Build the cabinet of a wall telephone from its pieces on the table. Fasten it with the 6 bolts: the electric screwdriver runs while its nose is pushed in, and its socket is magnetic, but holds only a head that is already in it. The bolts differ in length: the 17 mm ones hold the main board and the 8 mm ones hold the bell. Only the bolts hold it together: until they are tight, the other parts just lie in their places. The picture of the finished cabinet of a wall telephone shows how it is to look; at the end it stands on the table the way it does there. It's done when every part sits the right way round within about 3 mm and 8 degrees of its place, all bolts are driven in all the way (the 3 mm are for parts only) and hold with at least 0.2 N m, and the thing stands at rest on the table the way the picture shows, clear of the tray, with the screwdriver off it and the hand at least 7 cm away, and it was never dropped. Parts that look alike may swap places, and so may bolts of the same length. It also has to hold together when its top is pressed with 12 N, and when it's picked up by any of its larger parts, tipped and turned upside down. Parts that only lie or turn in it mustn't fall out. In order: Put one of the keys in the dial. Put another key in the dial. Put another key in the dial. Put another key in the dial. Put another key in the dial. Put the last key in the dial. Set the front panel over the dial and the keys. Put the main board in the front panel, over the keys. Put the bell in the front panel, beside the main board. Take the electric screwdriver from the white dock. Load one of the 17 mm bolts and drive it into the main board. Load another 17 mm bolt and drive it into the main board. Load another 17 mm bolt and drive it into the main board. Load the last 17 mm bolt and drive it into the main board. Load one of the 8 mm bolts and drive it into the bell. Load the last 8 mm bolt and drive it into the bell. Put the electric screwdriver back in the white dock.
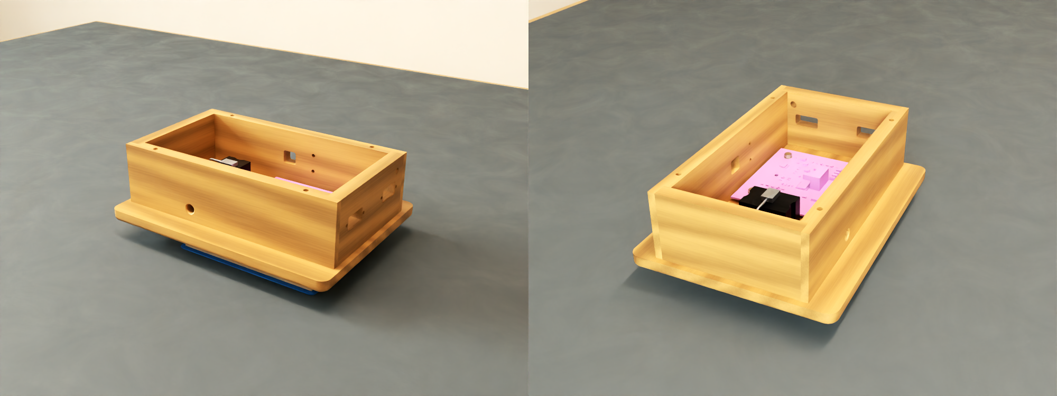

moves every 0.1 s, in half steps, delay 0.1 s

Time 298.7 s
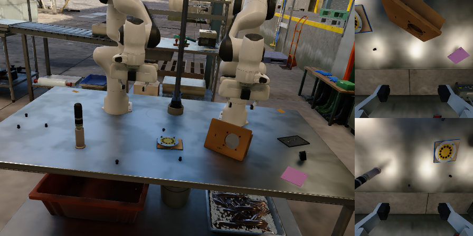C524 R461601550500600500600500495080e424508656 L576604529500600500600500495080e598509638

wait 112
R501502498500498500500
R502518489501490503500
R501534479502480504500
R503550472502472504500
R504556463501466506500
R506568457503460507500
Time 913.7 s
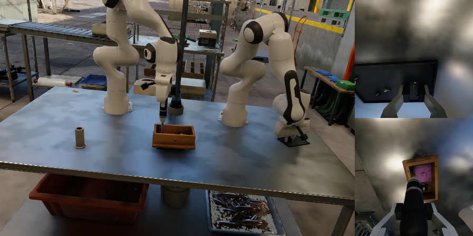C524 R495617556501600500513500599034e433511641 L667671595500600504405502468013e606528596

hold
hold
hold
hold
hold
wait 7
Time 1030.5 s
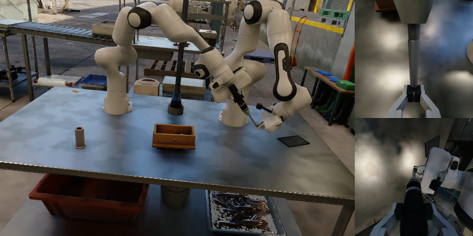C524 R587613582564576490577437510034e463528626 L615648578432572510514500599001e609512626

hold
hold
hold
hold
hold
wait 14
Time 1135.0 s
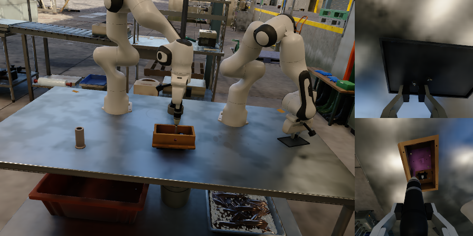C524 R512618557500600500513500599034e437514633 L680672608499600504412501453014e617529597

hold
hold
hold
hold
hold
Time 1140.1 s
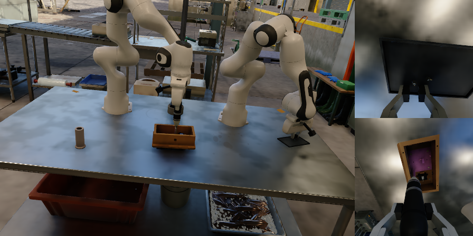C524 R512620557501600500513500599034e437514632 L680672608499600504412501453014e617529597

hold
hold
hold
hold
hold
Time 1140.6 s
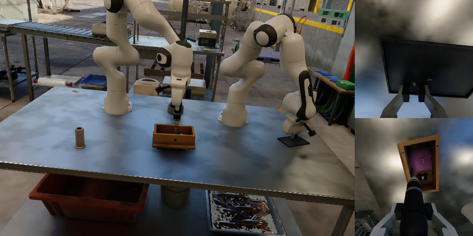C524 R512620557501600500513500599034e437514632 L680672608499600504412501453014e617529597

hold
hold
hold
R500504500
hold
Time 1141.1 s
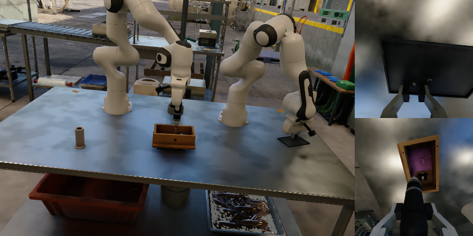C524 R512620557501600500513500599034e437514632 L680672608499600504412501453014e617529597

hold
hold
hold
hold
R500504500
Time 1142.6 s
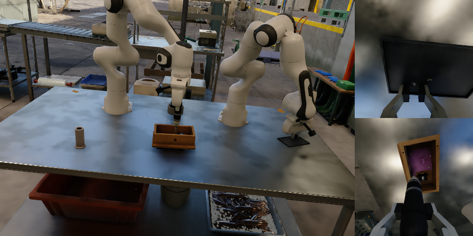C524 R512621557500600500513500599034e437514631 L680672608499600504412501453014e617529597

hold
hold
R499506502
hold
hold
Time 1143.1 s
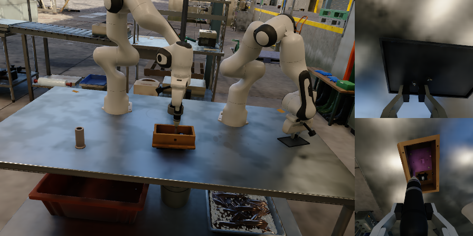C524 R512621557500600500513500599034e437514632 L680672608499600504412501453014e617529597

hold
hold
R500506500
hold
hold
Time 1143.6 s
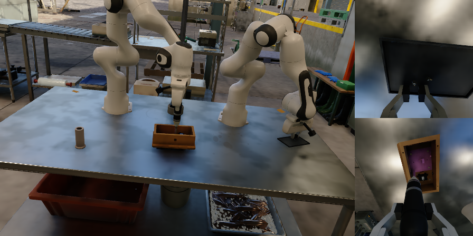C524 R512621557500600500513500599034e437514632 L680672608499600504412501453014e617529597

hold
hold
hold
hold
hold
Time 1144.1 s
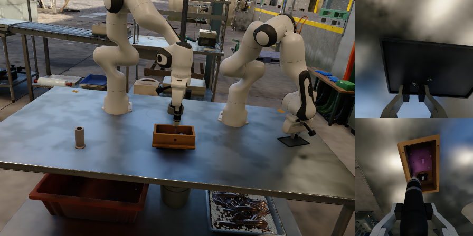C524 R512621557500600500513500599034e437514631 L680672608499600504412501453014e617529597

hold
R500506500
hold
hold
hold
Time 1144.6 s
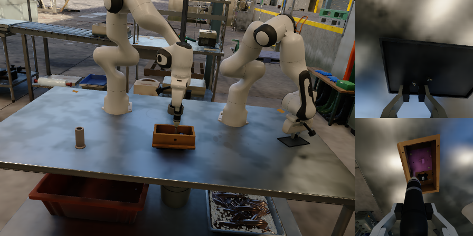C524 R512621557500600500513500599034e437515631 L680672608499600504412501453014e617529597

hold
hold
hold
hold
hold
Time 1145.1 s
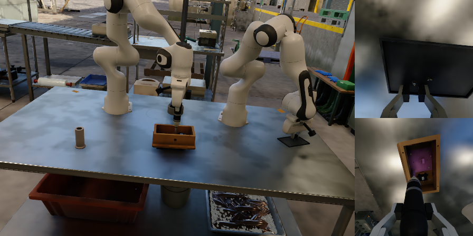C524 R512621557500600500513500599034e437515631 L680672608499600504412501453014e617529597

hold
hold
hold
hold
hold
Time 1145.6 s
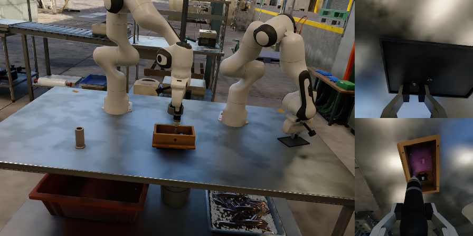C524 R512621557500600500513500599034e437515631 L680672608499600504412501453014e617529597

hold
hold
hold
hold
hold
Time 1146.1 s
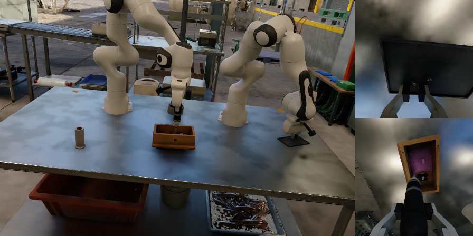C524 R512621557500600500513500599034e437515631 L680672608499600504412501453014e617529597

hold
hold
hold
hold
hold
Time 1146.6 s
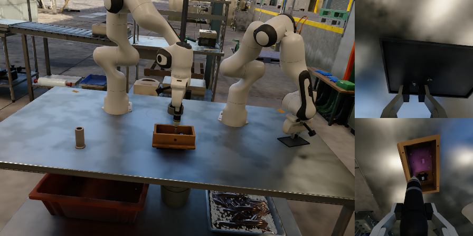C524 R512621557500600500513500599034e437515631 L680672608499600504412501453014e617529597

hold
hold
hold
hold
hold
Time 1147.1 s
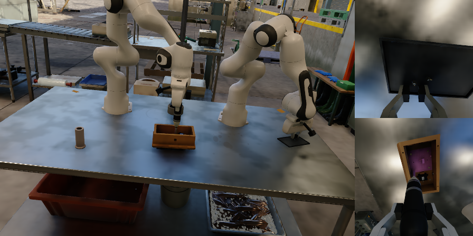C524 R512621557500600500513500599034e437515631 L680672608499600504412501453014e617529597

R499502502
R500498500
R500494500
R500492500
hold
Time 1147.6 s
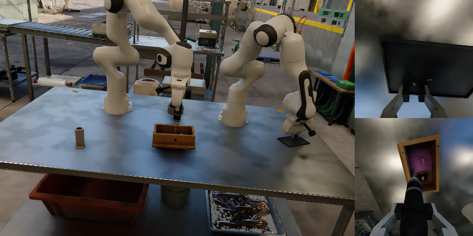C524 R512621557500600500513500599034e437514632 L680672608499600504412501453014e617529597

R500492500
R500498500
R500504500
R500508500
R500508500
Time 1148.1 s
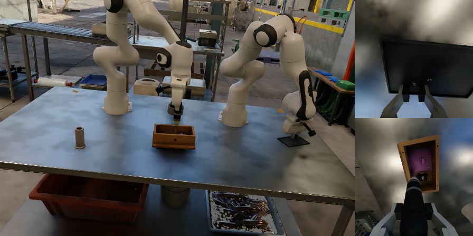C524 R512621557500600500513500599034e437514632 L680672608499600504412501453014e617529597

R500506500
hold
hold
hold
hold
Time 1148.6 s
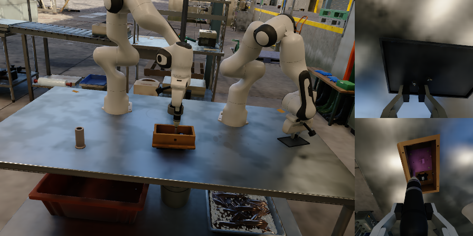C524 R512621557500600500513500599034e437514631 L680672608499600504412501453014e617529597

hold
hold
R500506500
hold
hold
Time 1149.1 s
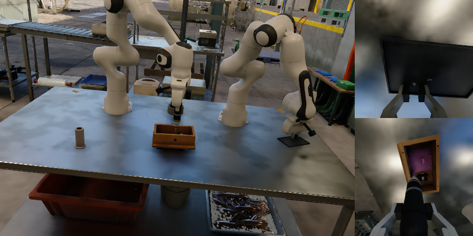C524 R512621557500600500513500599034e437515631 L680672608499600504412501453014e617529597

R499506502
hold
hold
hold
hold
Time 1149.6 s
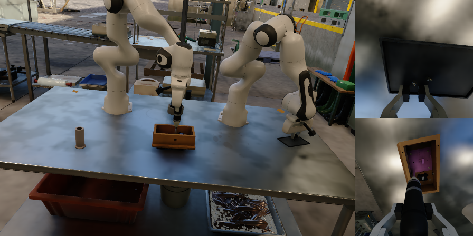C524 R512622557500600500513500599034e437515631 L680672608499600504412501453014e617529597

R500506500
R500508500
hold
hold
hold
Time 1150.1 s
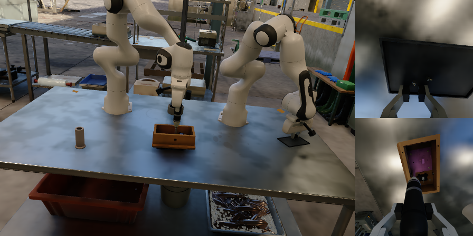C524 R512622557500600500513500599034e438515631 L680672608499600504412501453014e617529597

R499508502
hold
hold
hold
R500508500
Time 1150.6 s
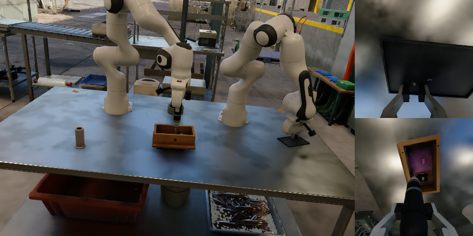C524 R512622557500600500513500599034e438515631 L680672608499600504412501453014e617529597

hold
hold
R499508502
hold
R499508502
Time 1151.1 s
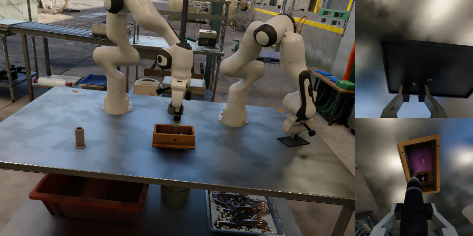C524 R512622557500600500513500599034e438515631 L680672608499600504412501453014e617529597

hold
hold
R500508500
hold
hold
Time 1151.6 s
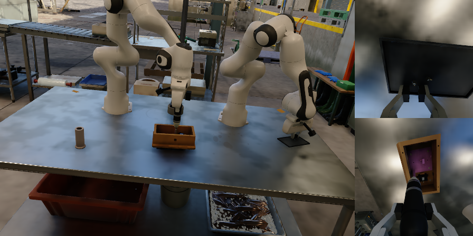C524 R512622557500600500513500599034e438515631 L680672608499600504412501453014e617529597

R499508502
hold
hold
hold
hold
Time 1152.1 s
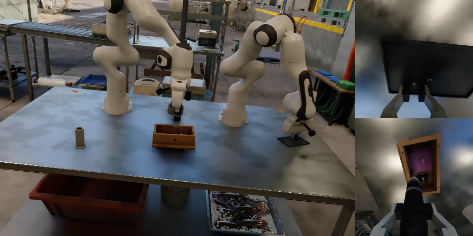C524 R512623557500600500513500599034e438515631 L680672608499600504412501453014e617529597

hold
hold
R499508502
hold
hold
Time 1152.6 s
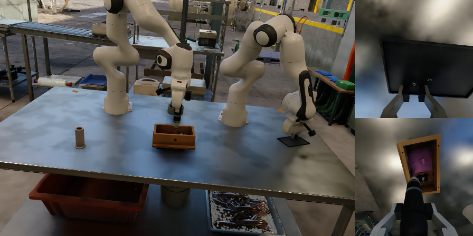C524 R512623557500600500513500599034e438515630 L680672608499600504412501453014e617529597

hold
hold
hold
hold
hold
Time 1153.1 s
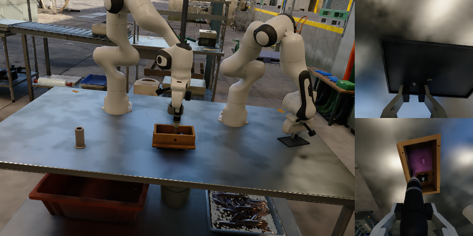C524 R512623557500600500513500599034e438515631 L680672608499600504412501453014e617529597

hold
hold
hold
R500508500
hold
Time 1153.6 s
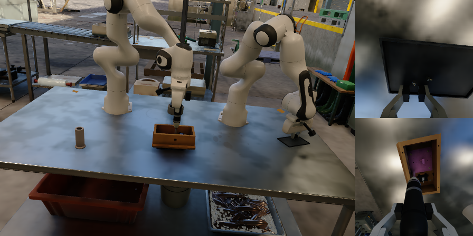C524 R512623557500600500513500599034e438515631 L680672608499600504412501453014e617529597

hold
hold
hold
hold
hold
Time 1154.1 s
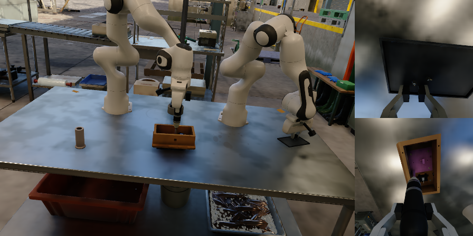C524 R512623557500600500513500599034e438515630 L680672608499600504412501453014e617529597

hold
hold
hold
hold
hold
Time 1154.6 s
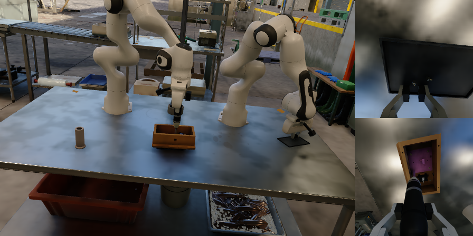C524 R512623557500600500513500599034e438515630 L680672608499600504412501453014e617529597

hold
hold
hold
hold
hold
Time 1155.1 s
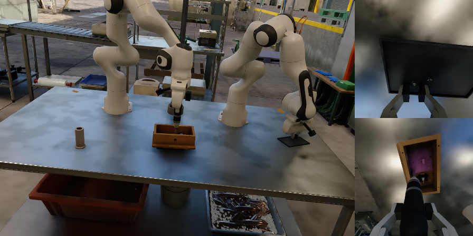C524 R512623557500600500513500599034e438515630 L680672608499600504412501453014e617529597

hold
hold
hold
hold
hold
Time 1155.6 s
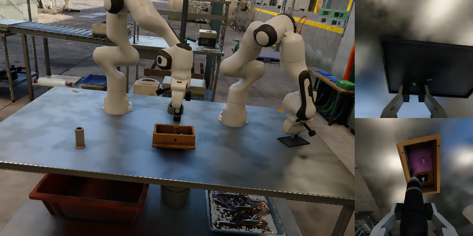C524 R512623557500600500513500599034e438515630 L680672608499600504412501453014e617529597

hold
hold
hold
hold
R499504502
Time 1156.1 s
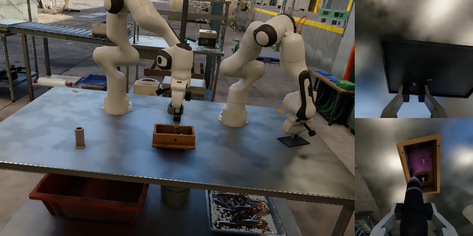C524 R512623557500600500513500599034e438515630 L680672608499600504412501453014e617529597

R497500501
R499494502
R500492500
R500490500
R501488498
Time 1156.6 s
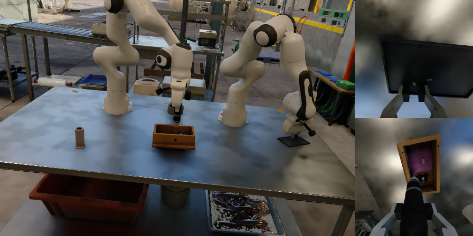C524 R512622557500600500513500599034e437515631 L680672608499600504412501453014e617529597

R500488500
R500490500
R500492500
hold
hold
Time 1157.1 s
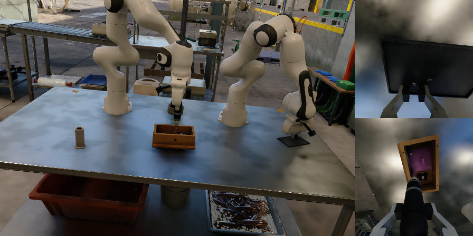C524 R512620557501600500513500599034e437514632 L680672608499600504412501453014e617529597

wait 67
R500500500
R500502500
R500502500
R500502500
hold
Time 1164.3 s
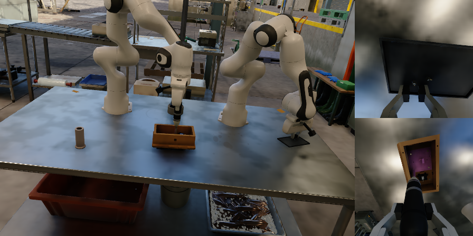C524 R512621557500600500513500599034e437514632 L680672608499600504412501453014e617529597

R500500500
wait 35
R500500500
R500502500
hold
hold
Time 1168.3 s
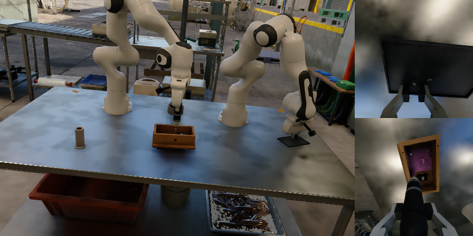C524 R512622557500600500513500599034e437514631 L680672608499600504412501453014e617529597

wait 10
R500500500
R500502500
hold
hold
hold
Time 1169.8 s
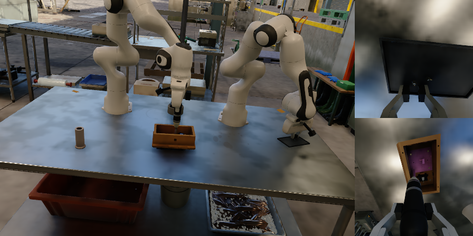C524 R512622557500600500513500599034e437515631 L680672608499600504412501453014e617529597

hold
hold
hold
hold
hold
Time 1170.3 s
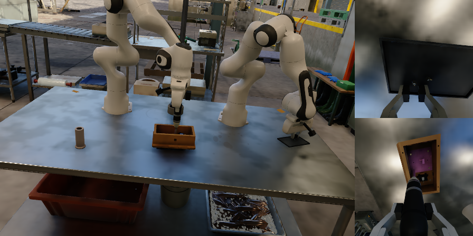C524 R512622557500600500513500599034e437515631 L680672608499600504412501453014e617529597

hold
hold
hold
hold
R502498501
